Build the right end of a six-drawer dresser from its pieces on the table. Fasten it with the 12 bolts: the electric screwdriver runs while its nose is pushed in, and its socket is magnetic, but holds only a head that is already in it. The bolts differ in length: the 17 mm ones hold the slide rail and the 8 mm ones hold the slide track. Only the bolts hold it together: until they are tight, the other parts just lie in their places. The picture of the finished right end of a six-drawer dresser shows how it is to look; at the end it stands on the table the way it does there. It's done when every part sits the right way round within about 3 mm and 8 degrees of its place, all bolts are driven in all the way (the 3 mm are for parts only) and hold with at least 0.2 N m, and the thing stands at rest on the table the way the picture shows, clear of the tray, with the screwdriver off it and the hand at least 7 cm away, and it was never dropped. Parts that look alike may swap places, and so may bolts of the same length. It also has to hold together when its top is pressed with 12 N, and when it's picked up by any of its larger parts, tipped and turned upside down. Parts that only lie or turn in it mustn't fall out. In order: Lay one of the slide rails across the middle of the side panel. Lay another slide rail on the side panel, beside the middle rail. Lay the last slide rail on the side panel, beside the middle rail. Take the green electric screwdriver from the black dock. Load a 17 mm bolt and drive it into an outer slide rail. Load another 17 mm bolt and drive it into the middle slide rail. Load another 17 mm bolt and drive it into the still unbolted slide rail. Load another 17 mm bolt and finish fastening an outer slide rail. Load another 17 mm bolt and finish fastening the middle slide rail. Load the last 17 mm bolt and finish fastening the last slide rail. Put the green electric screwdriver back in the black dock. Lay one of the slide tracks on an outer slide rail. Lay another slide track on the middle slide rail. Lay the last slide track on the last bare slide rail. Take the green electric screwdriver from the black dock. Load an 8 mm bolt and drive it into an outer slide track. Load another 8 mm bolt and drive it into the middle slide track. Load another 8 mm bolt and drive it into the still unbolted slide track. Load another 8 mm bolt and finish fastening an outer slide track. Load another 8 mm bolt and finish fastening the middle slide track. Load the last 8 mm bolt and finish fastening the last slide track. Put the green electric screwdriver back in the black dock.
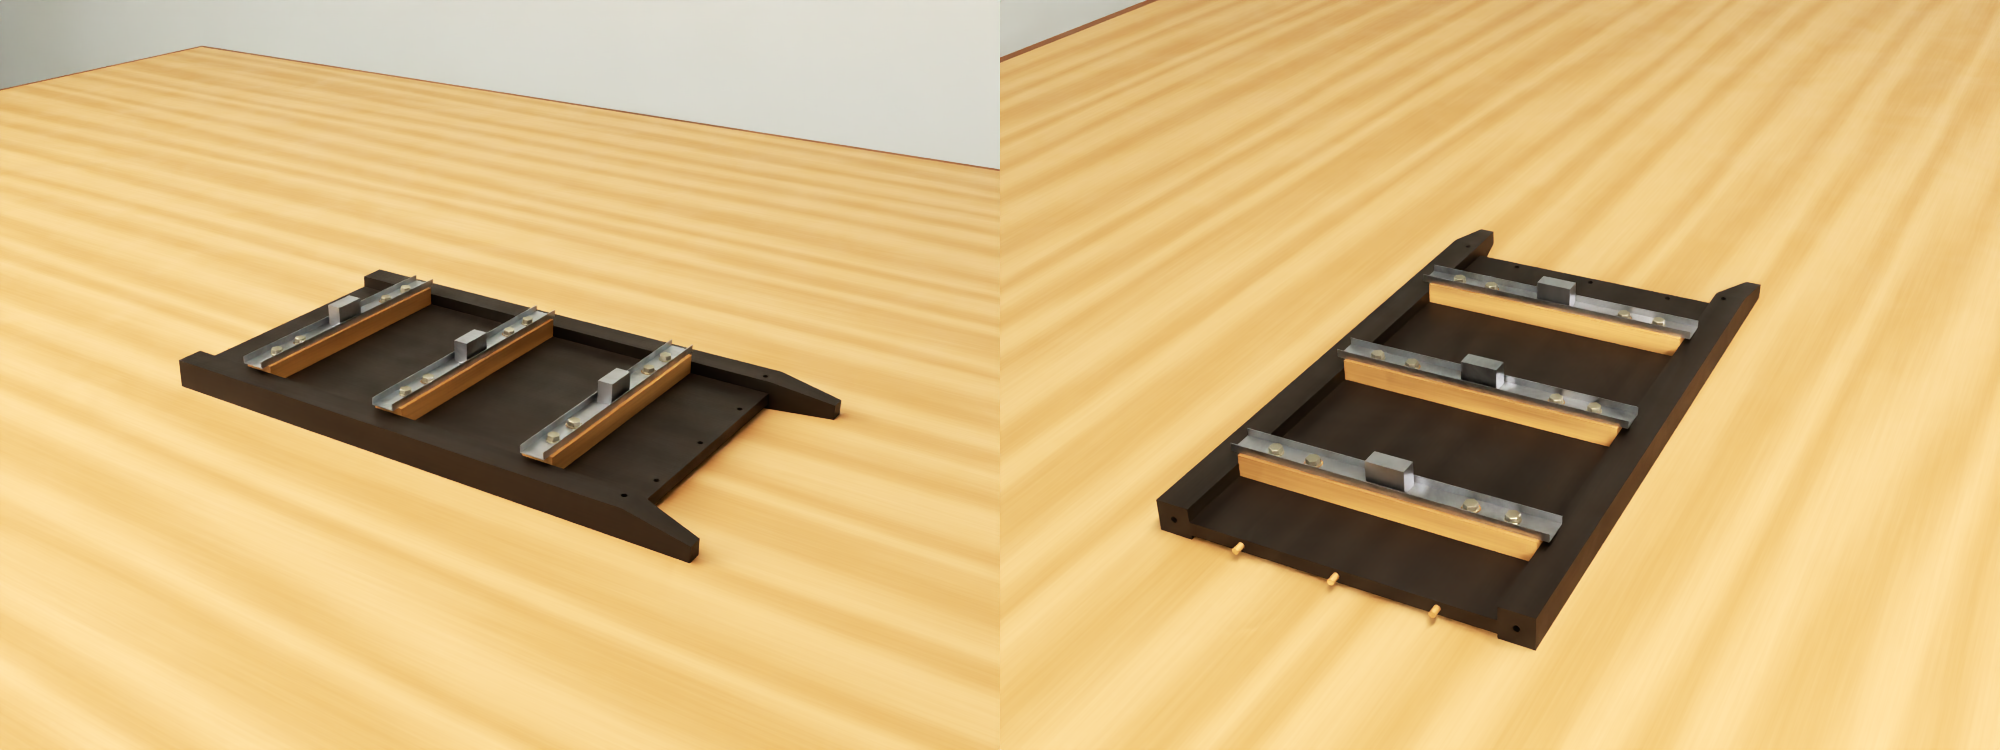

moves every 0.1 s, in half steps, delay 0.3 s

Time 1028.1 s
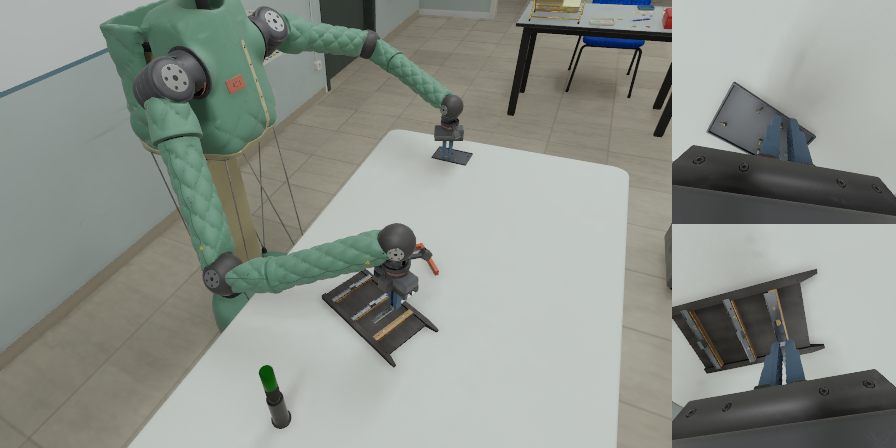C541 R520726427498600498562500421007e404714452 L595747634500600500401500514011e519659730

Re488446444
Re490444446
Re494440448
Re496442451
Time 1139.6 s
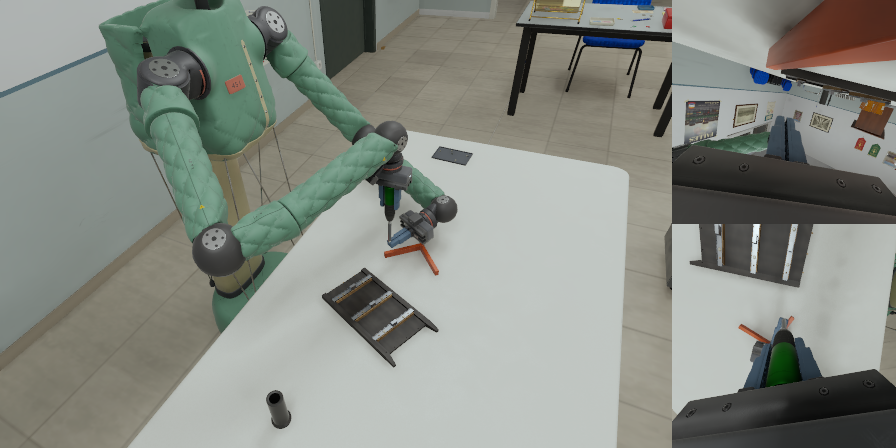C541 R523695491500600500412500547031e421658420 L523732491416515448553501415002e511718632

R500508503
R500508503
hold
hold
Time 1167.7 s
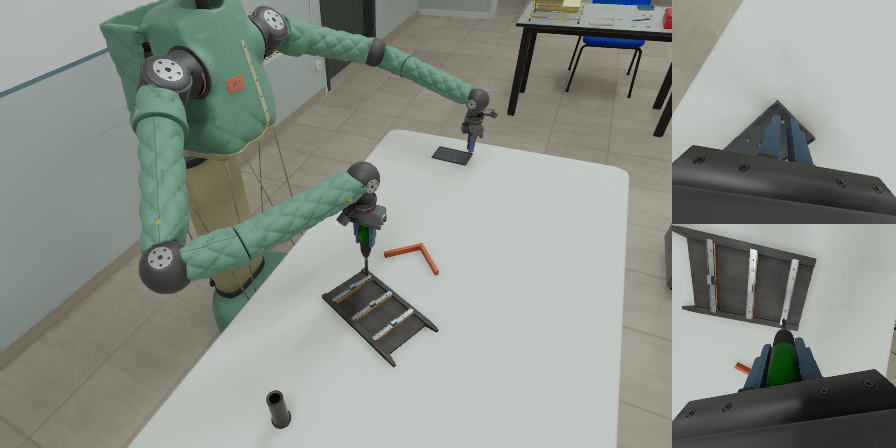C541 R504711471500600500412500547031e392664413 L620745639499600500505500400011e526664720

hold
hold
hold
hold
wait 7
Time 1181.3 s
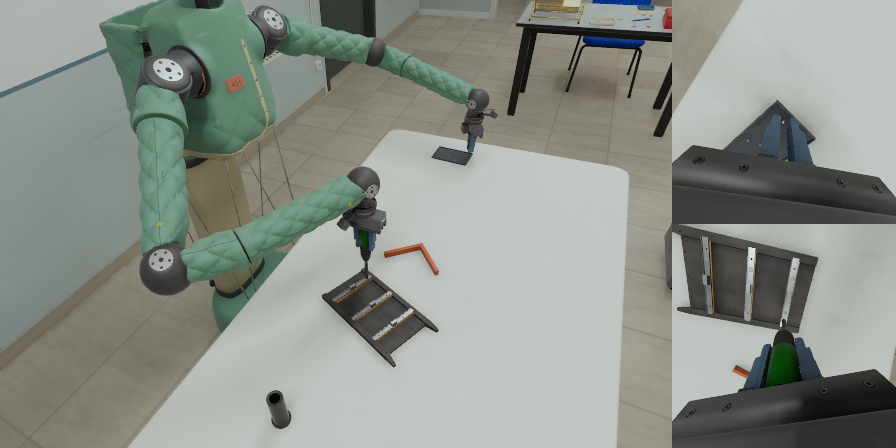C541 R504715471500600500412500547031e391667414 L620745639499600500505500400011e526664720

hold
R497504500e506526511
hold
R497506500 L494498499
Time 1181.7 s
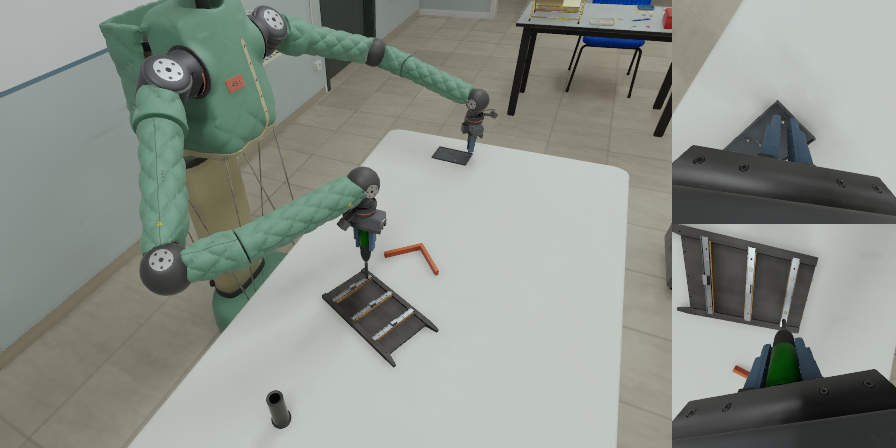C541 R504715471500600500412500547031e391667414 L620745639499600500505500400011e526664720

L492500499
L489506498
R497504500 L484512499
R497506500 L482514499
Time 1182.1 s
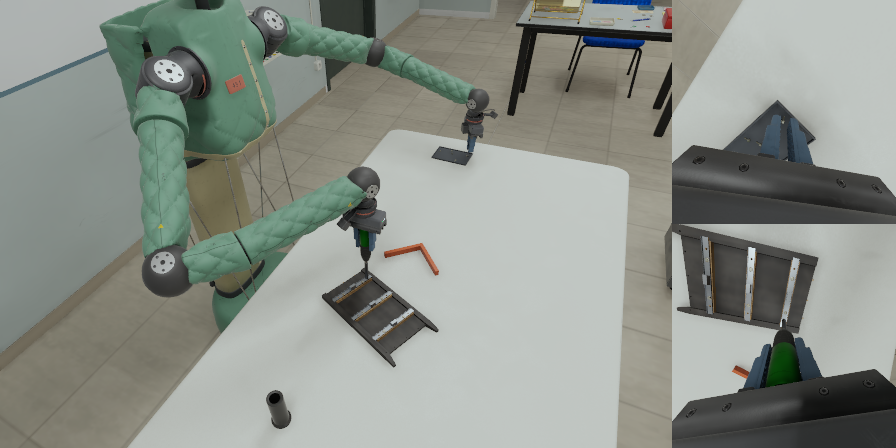C541 R504715471500600500412500547031e391670415 L620745639499600500505500400011e526664720

L482516499
L486514498
L490512497
R497506500 L494508499
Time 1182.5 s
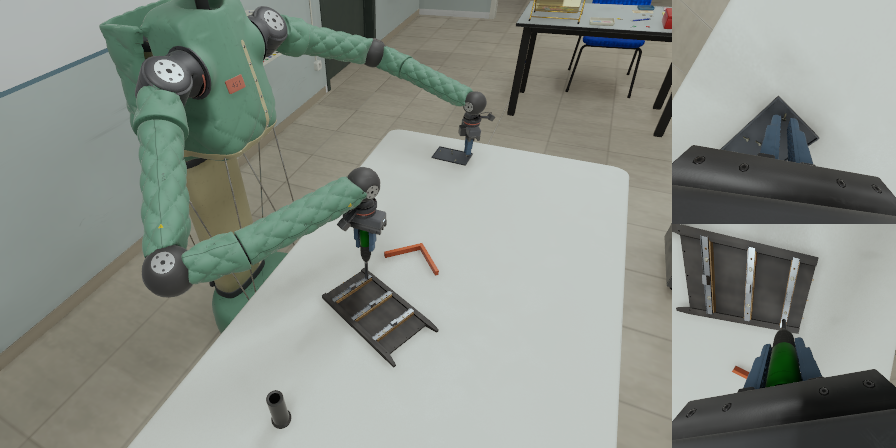C541 R504715471500600500412500547031e391670415 L617748638499600500505500400011e525665721

L497506500
hold
L497498500
R497506500 L498496501500500500496
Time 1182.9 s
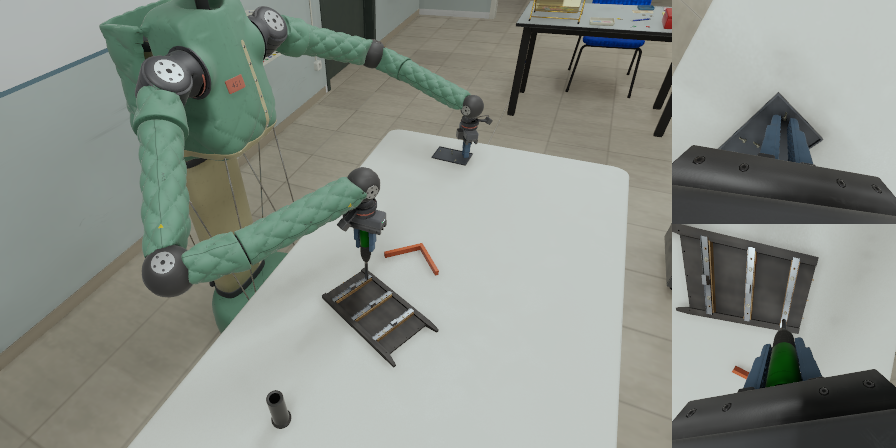C541 R504716471500600500412500547031e391670415 L616751638499600500505500400011e524666721

hold
hold
L497496500500500500497
R497506500
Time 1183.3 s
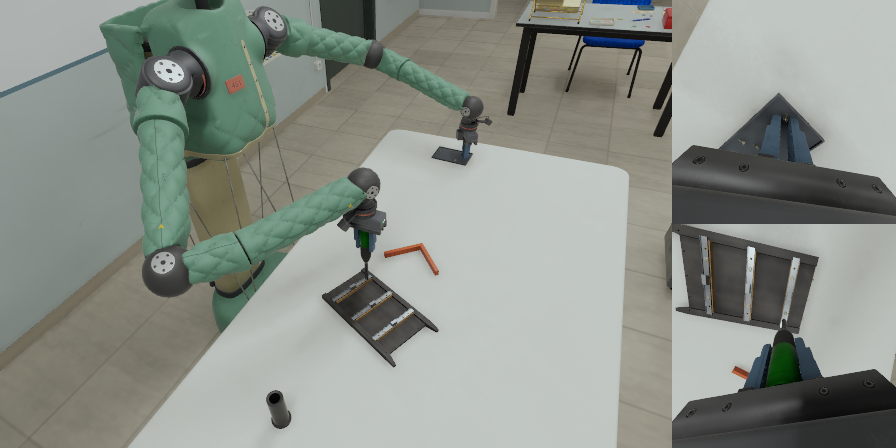C541 R504716471500600500412500547031e391670415 L616752638499600500505500400011e524666721

hold
L496496501
L486494505
L480494510
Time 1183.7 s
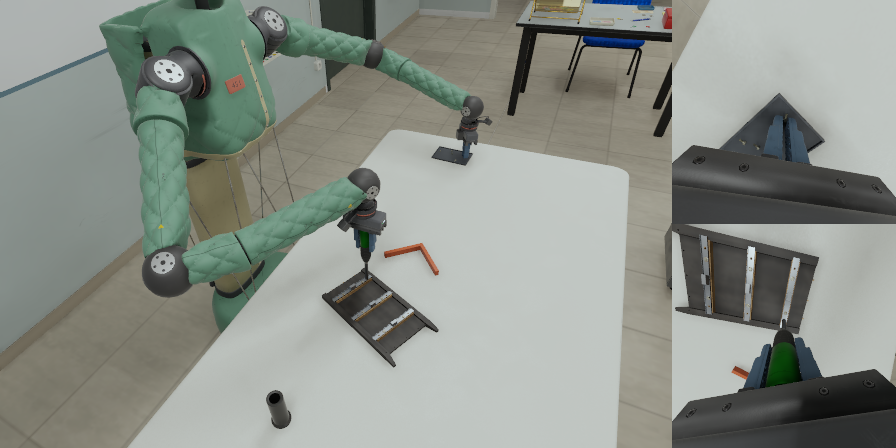C541 R504716471500600500411500547031e391670415 L616752638499600500505500400006e524666721

L478496511
L483498507
hold
L497498500500500500505
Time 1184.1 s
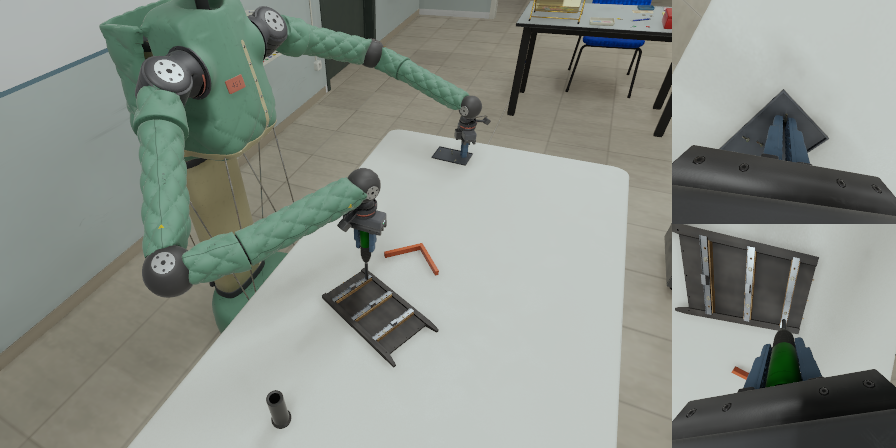C541 R504716471500600500412500547031e391670415 L614751640499600500505500400006e523665723

hold
R497506500
L497496500
hold
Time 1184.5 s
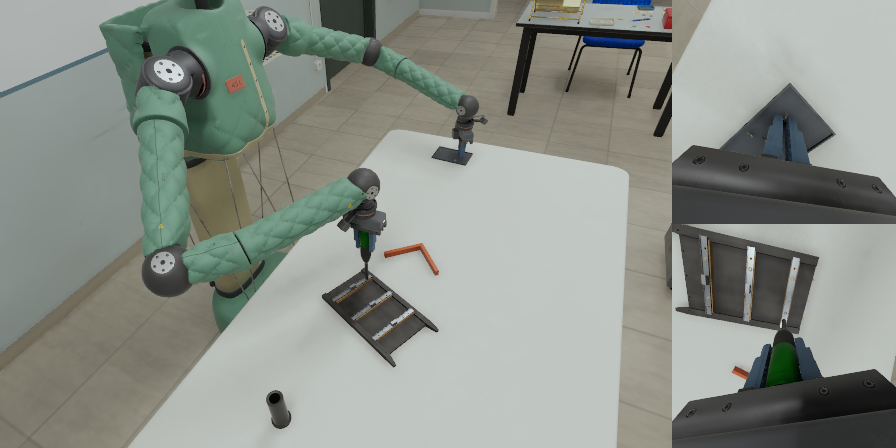C541 R504716471500600500412500547031e391670415 L612752641499600500505500400006e522665724

hold
hold
hold
hold
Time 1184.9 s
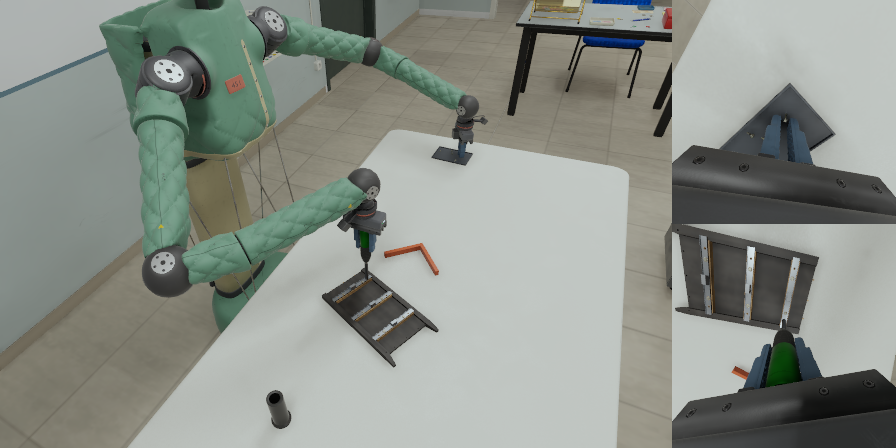C541 R504716471500600500412500547031e391670415 L612752641499600500505500400011e522665724

Le464596472
hold
hold
hold
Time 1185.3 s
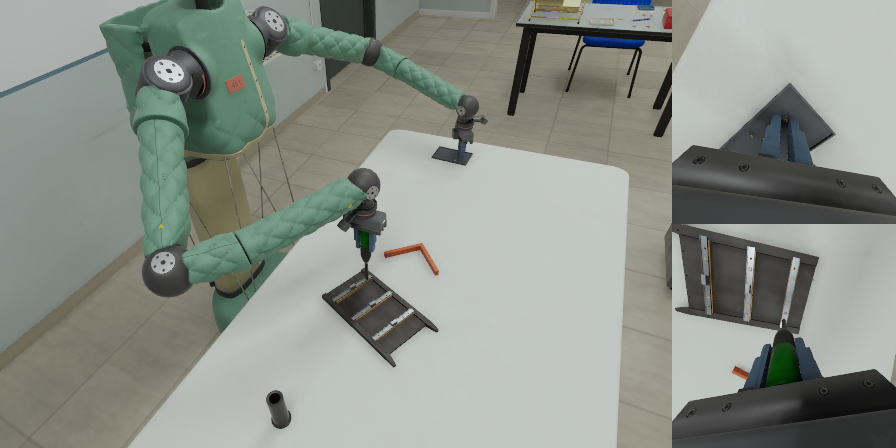C541 R504716471500600500412500547031e391670415 L612752641499600500505500400011e522665724

L499494498
L498490497
L500482497502500499503
L504476499
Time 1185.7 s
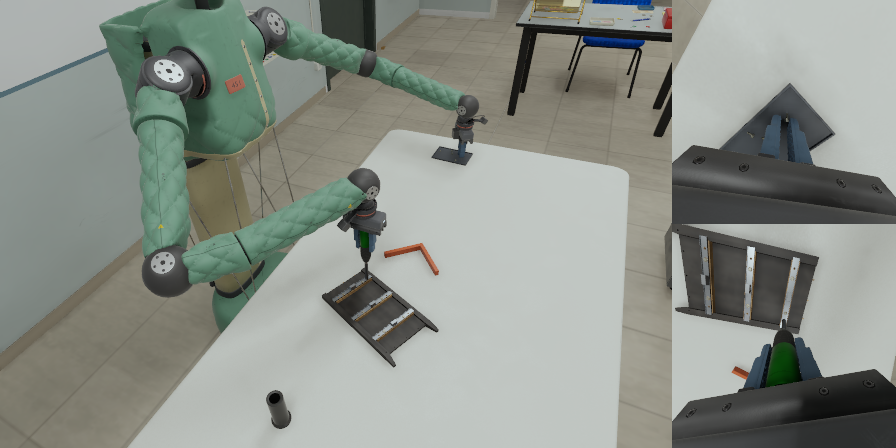C541 R504716471500600500412500547031e391670415 L612751641499600499505500400011e517676722

L511476502
L523478501499500498495
L527482500
L524486499
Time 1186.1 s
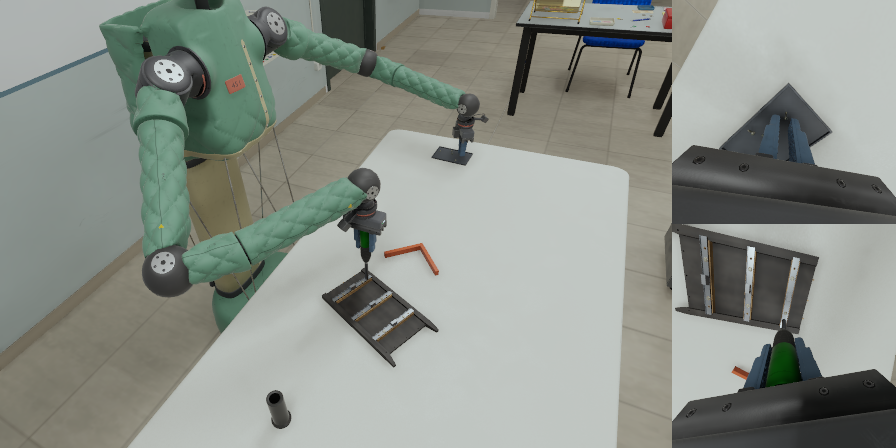C541 R504716471500600500412500547031e391670415 L612749640499600500505500400014e517675722

L514490499
L506492498500500500500
hold
hold
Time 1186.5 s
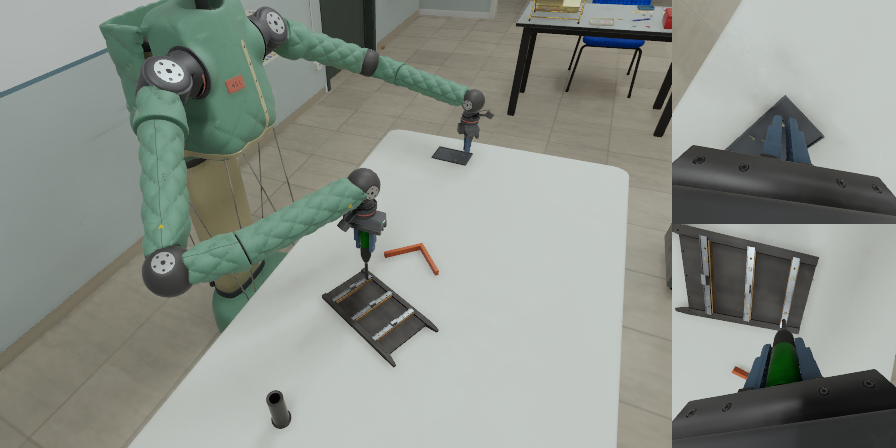C541 R504716471500600500412500547031e391670415 L618746641500600500505500400008e519675720

hold
hold
hold
hold
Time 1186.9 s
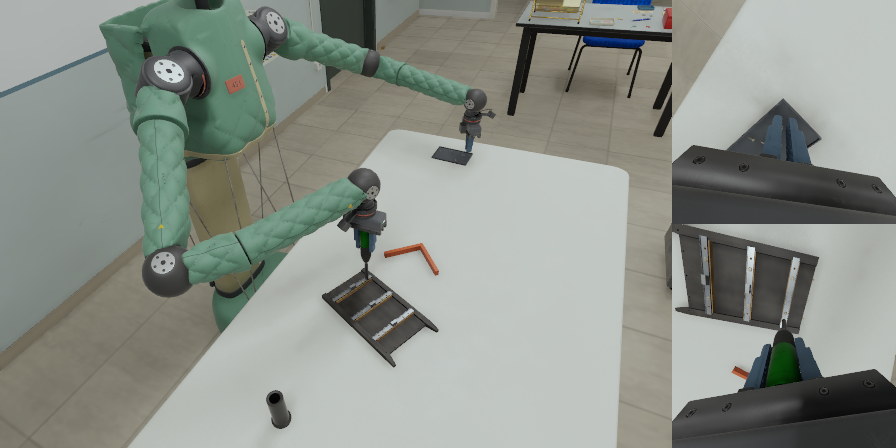C541 R504716471500600500412500547031e391670415 L619745641499600500505500400008e520675719

hold
hold
hold
hold
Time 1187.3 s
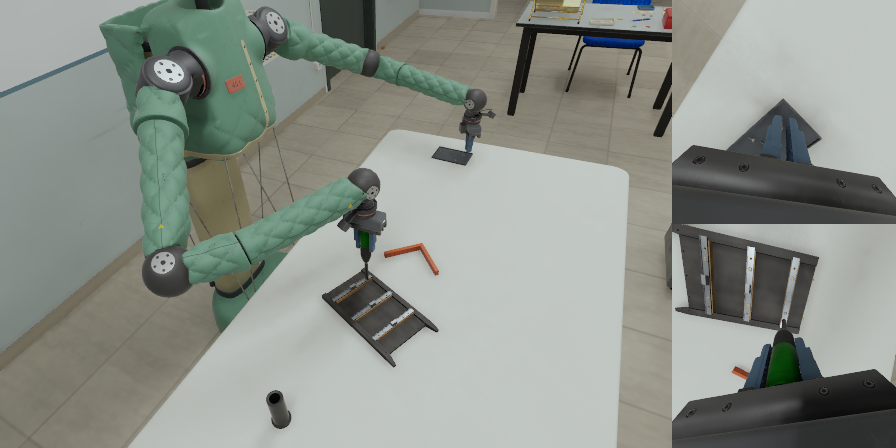C541 R504716471500600500412500547031e391670415 L619745641500600500505500400008e520675719

hold
hold
hold
hold
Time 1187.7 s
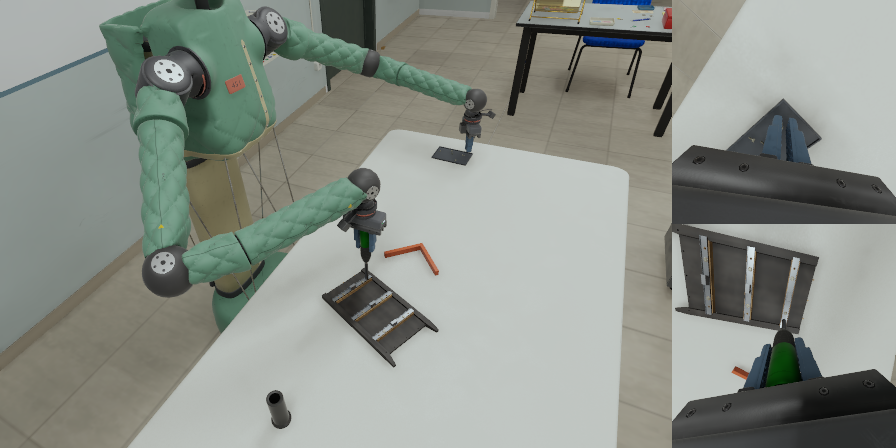C541 R504716471500600500412500547031e391670415 L619745641500600500505500400008e520675719

hold
hold
hold
hold
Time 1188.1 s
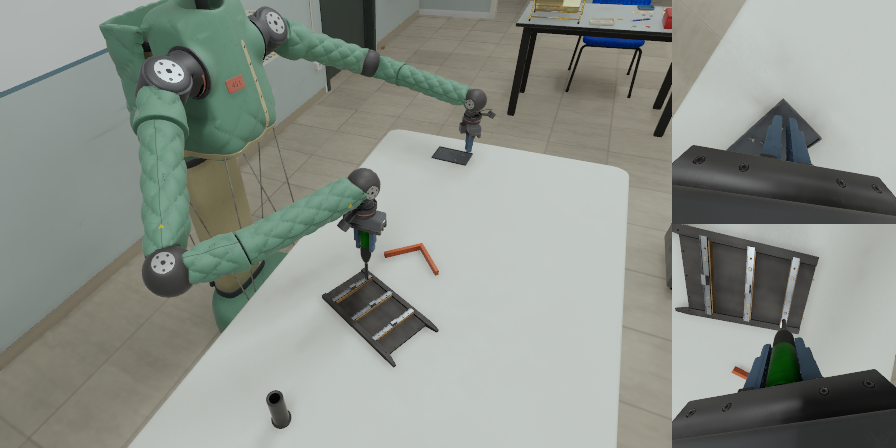C541 R504716471500600500412500547031e391670415 L619745641500600500505500400008e520675719

hold
hold
hold
hold
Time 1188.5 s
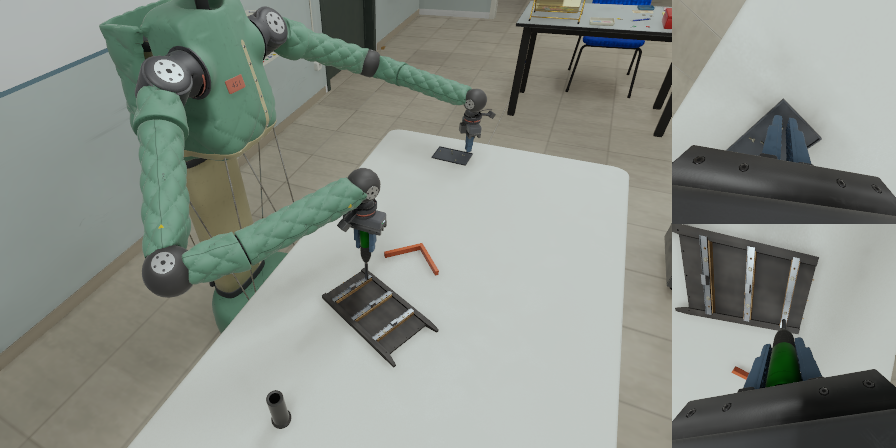C541 R504716471500600500412500547031e391670415 L619745641500600500505500400008e520675719

hold
hold
L496502501500494500500
L491510502500482500500
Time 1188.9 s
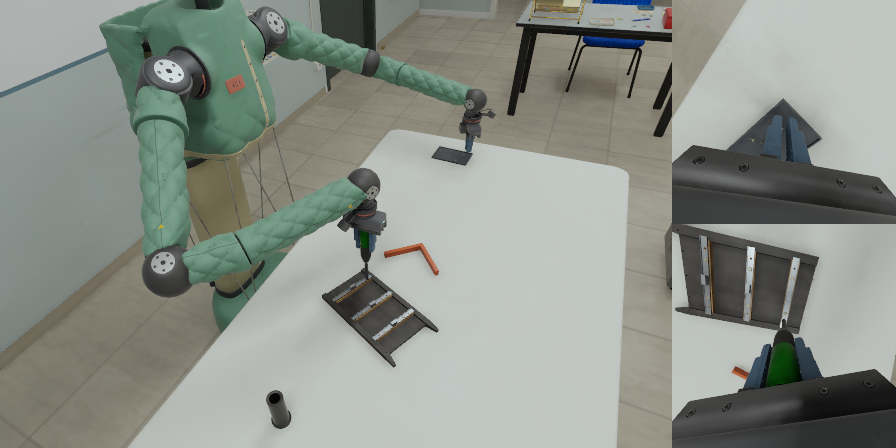C541 R504716471500600500412500547031e391670415 L619745641500600500505500400008e520675719

L488516501500474500500
L490516500500474500500
L493512500500482500500
L496510501
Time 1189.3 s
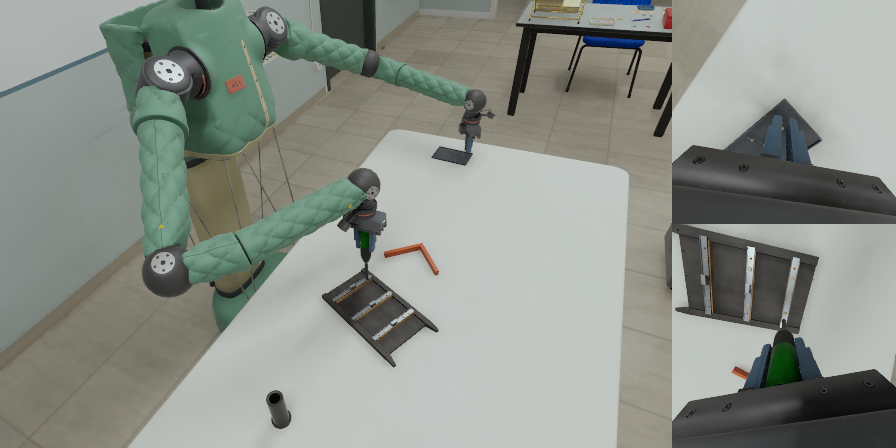C541 R504716471500600500412500547031e391670415 L618747641499600500510500401008e519676719

L497508500502498499500
L497506500
L497504500
hold
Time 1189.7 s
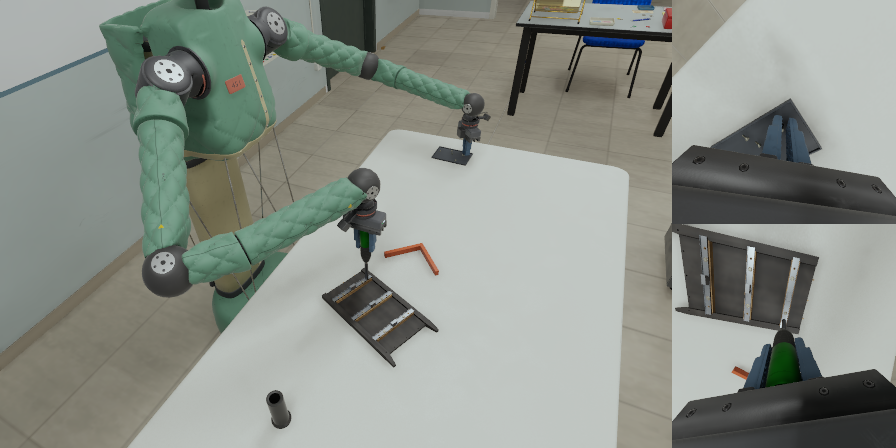C541 R504716471500600500412500547031e391670415 L617750641499600499523500403008e518678719

hold
hold
R497506500
Le496526481
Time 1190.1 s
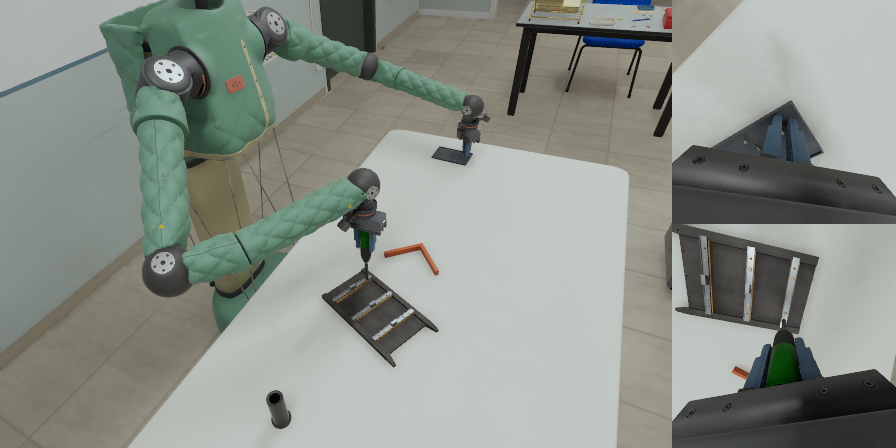C541 R504716471500600500412500547031e391670415 L617752641500600500524500403008e518678719

hold
hold
hold
hold
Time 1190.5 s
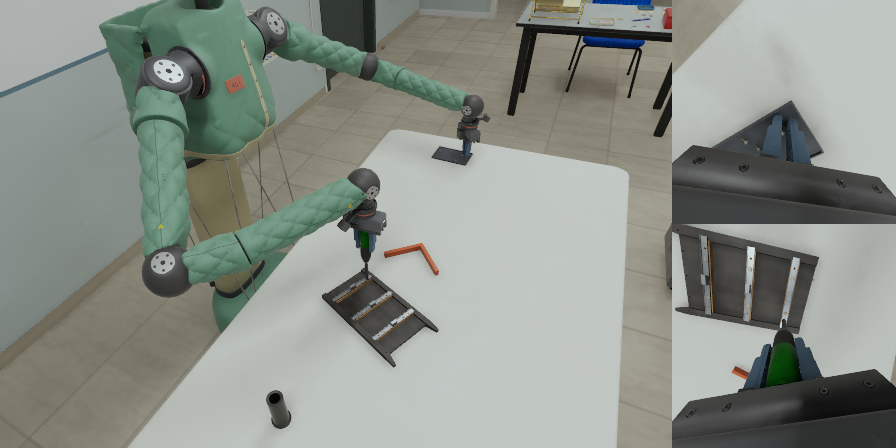C541 R504716471500600500412500547031e391670415 L617752641500600500524500403008e518679718

hold
hold
hold
hold
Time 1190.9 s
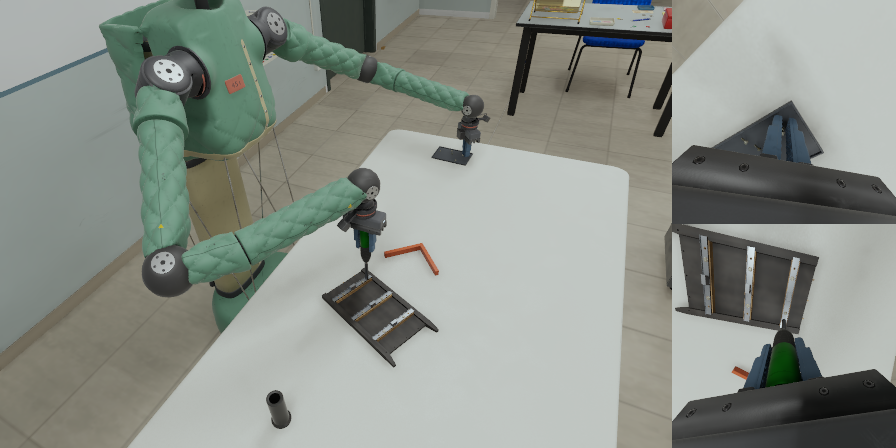C541 R504716471500600500412500547031e391670415 L617752641500600500524500403008e517681718

hold
hold
hold
hold
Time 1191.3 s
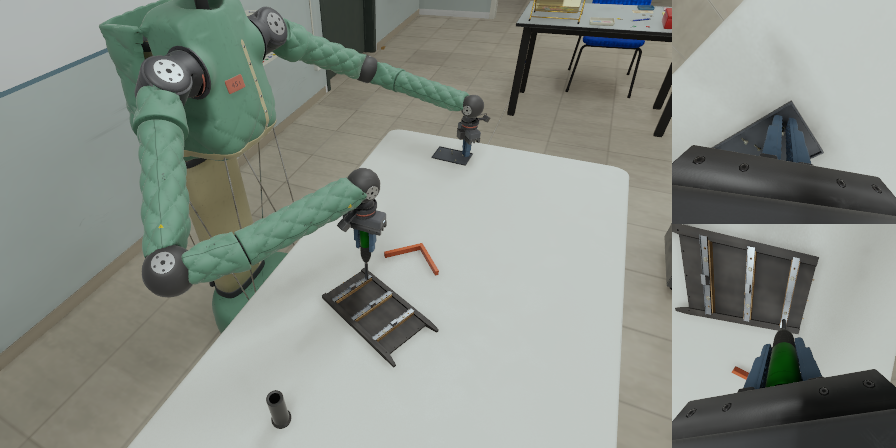C541 R504716471500600500412500547031e391670415 L617752641500600500524500403008e517681718

hold
hold
hold
hold
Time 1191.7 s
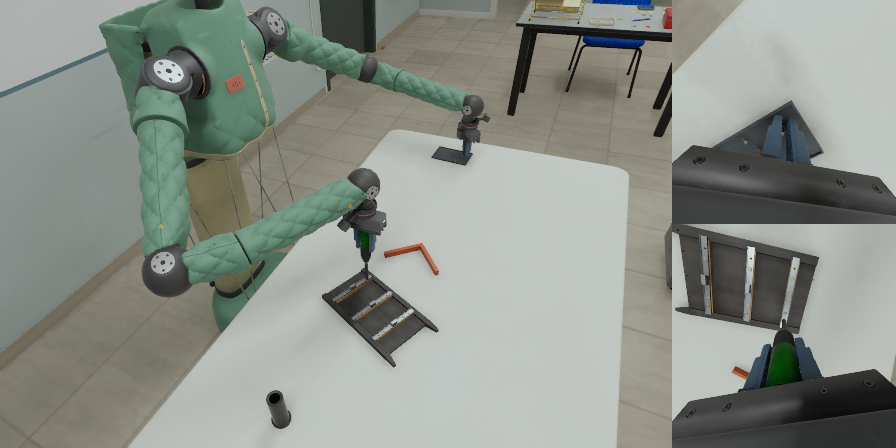C541 R504716471500600500412500547031e391670415 L617752641500600500524500403008e517681718

hold
hold
hold
hold
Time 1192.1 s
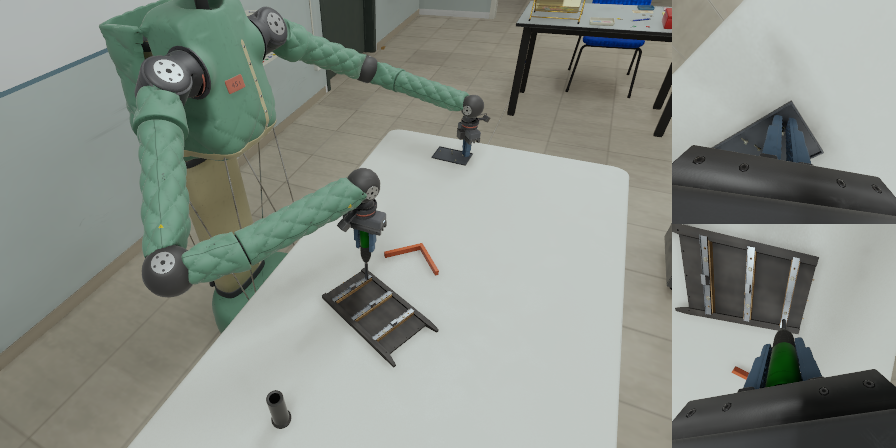C541 R504716471500600500412500547031e391670415 L617752641500600500524500403008e517681718

hold
hold
hold
hold
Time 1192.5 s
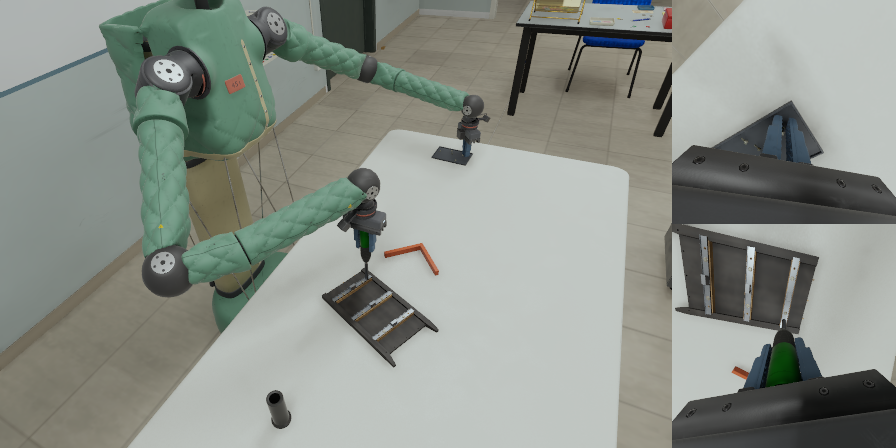C541 R504716471500600500412500547031e391670415 L617752641500600500524500403008e517681718

hold
hold
hold
hold
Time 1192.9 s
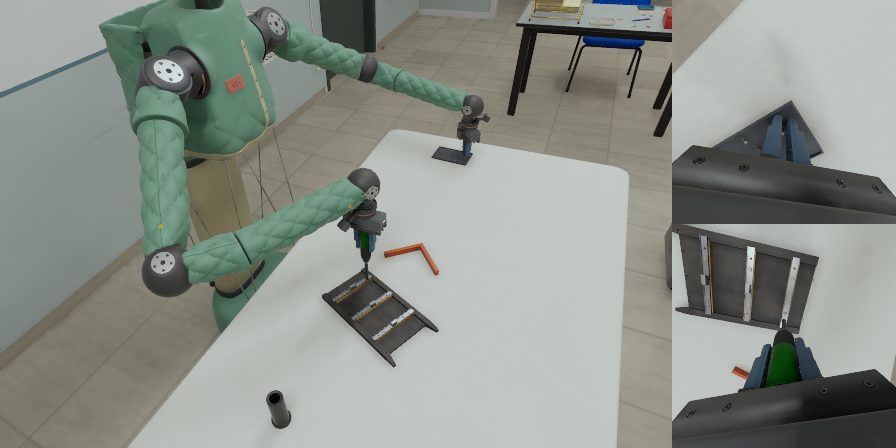C541 R504716471500600500412500547031e391670415 L617752641500600500524500403008e517681718

hold
hold
hold
hold
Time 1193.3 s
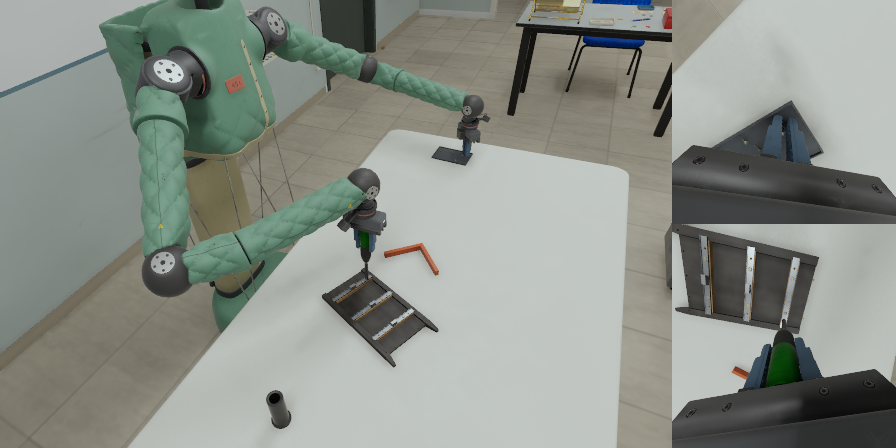C541 R504716471500600500412500547031e391670415 L617752641500600500524500403008e517681718

hold
hold
hold
hold
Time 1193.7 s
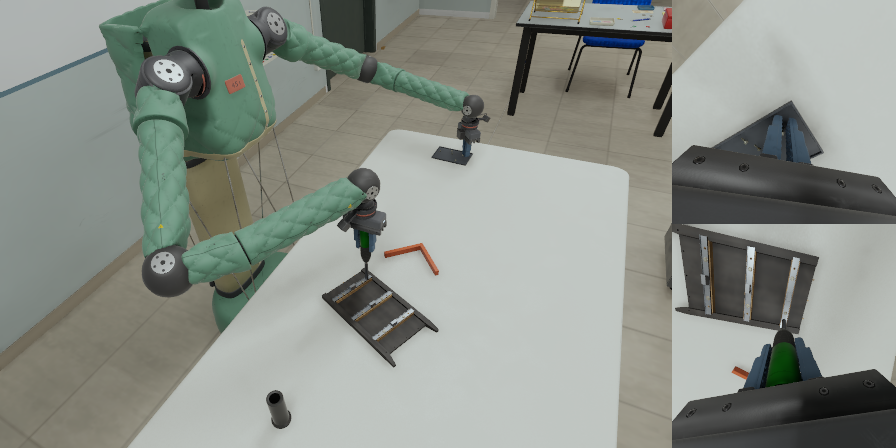C541 R504716471500600500412500547031e391670415 L617752641500600500524500403008e517681718

hold
hold
hold
hold
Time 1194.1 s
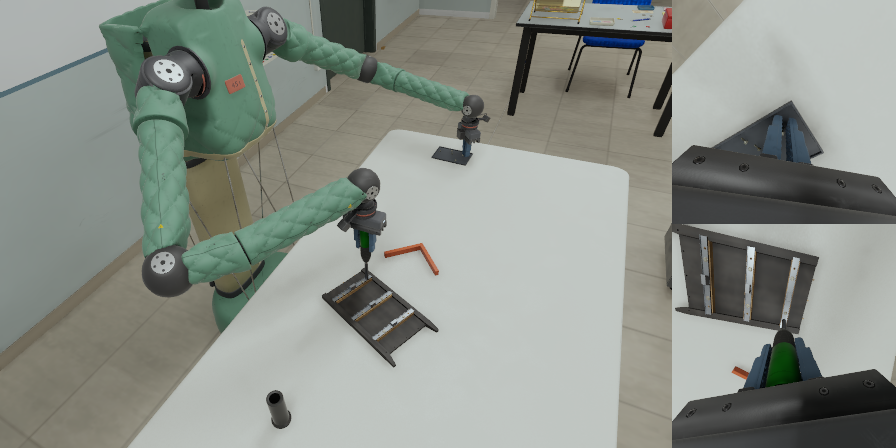C541 R504716471500600500412500547031e391670415 L617752641500600500524500403008e517681718

hold
hold
hold
hold
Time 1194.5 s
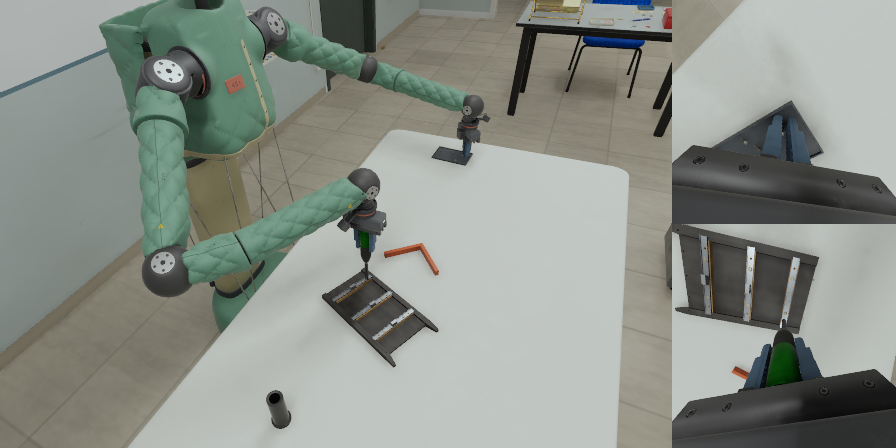C541 R504716471500600500412500547031e391670415 L617752641500600500524500403008e517681718

hold
hold
hold
hold
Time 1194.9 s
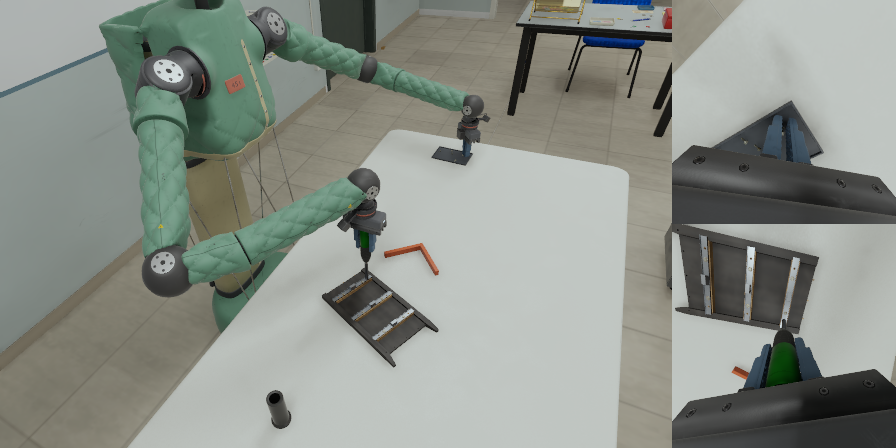C541 R504716471500600500412500547031e391670415 L617752641500600500524500403008e517681718

hold
hold
hold
hold
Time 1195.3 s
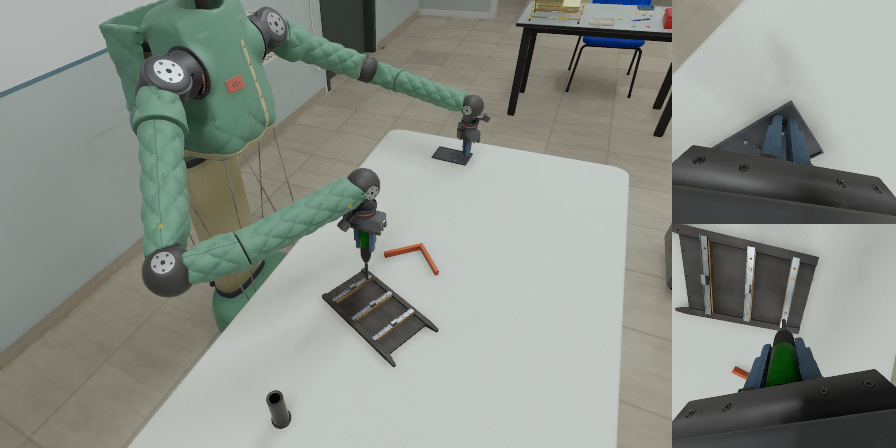C541 R504716471500600500412500547031e391670415 L617752641500600500524500403008e517681718

hold
hold
hold
hold
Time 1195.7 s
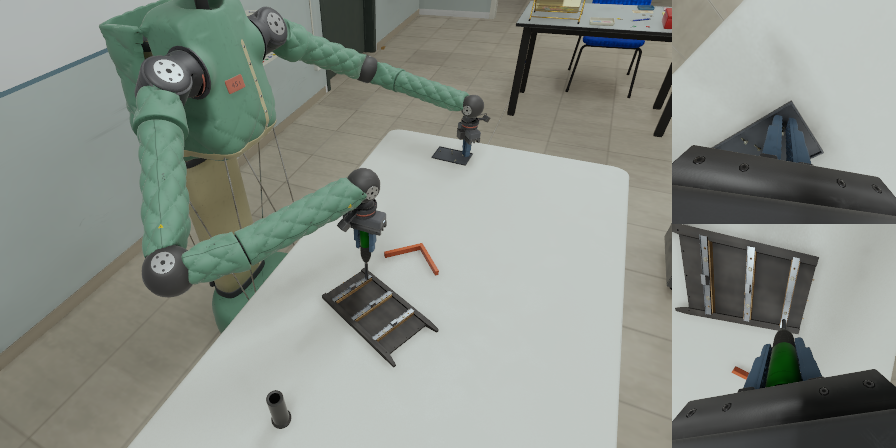C541 R504716471500600500412500547031e391670415 L617752641500600500524500403008e517681718

hold
hold
hold
hold
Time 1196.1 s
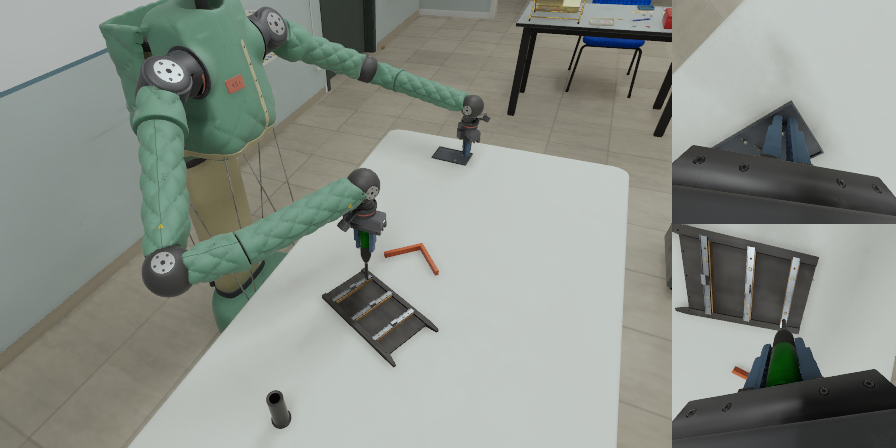C541 R504716471500600500412500547031e391670415 L617752641500600500524500403008e517681718

hold
hold
hold
hold
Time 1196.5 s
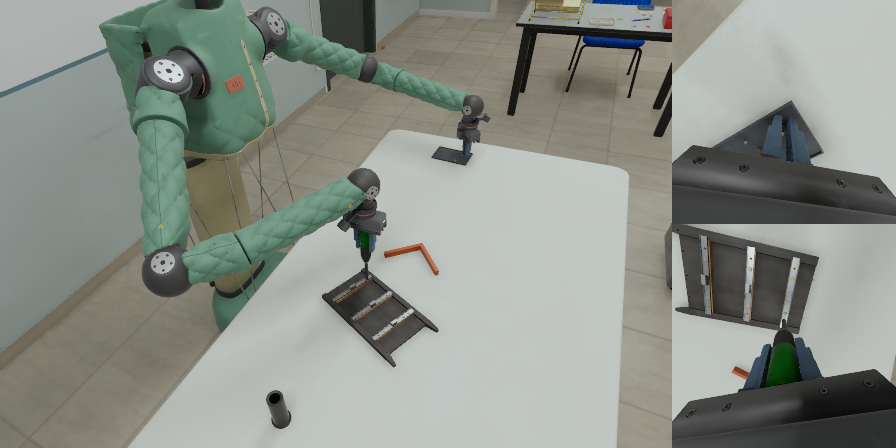C541 R504716471500600500412500547031e391670415 L617752641500600500524500403008e517681718

L497498500500500500492
hold
hold
hold
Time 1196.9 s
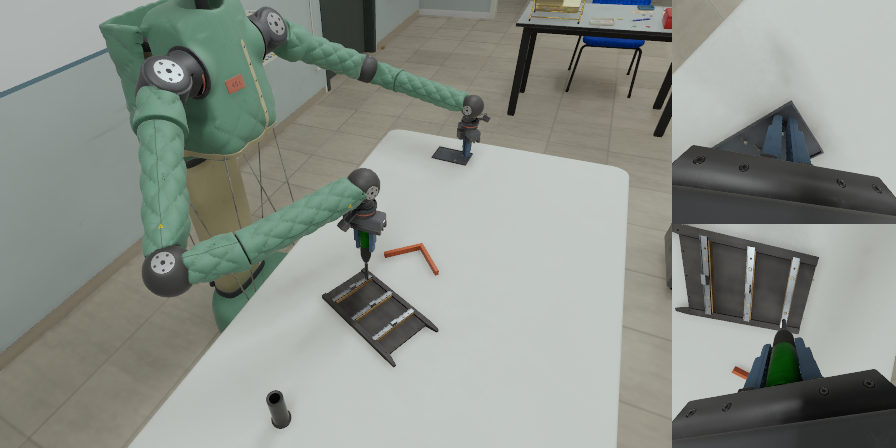C541 R504716471500600500412500547031e391670415 L617752641500600500524500403008e517681718

hold
R496500501 L497480500
R494492499 L494458499
R492492496504500495500 L496442501
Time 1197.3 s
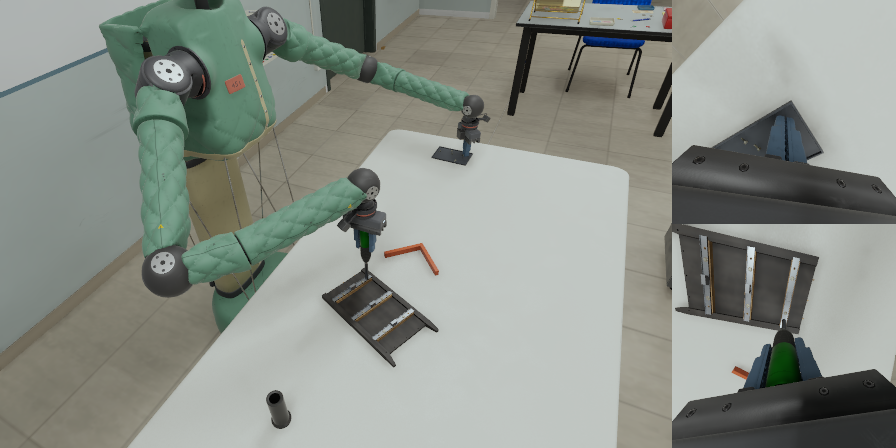C541 R504716471500600500412500547031e391670415 L617752641500600500524500403002e517681718

R487496492508500491500 L496444501
R479498485512500486500 L496460501
R474500482516500481500
R472502479516500478500 L497494500
